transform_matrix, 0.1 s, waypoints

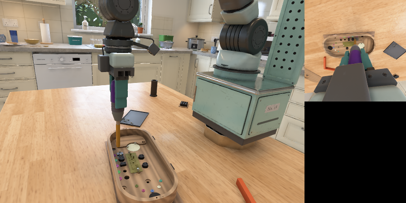R 454 -19 201, -1 0 -100, -4 -100 0, 34. Camera 606 414 370, -47 -81 -35, -87 48 7
matrix: 0.999 -0.044 -0.007 0.454 -0.044 -0.999 0.001 -0.019 -0.007 0.000 -1.000 0.201; gripper: 0.034

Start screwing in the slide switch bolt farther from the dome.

matrix: 0.999 -0.050 -0.013 0.454 -0.050 -0.999 -0.002 -0.019 -0.013 0.003 -1.000 0.188; gripper: 0.000
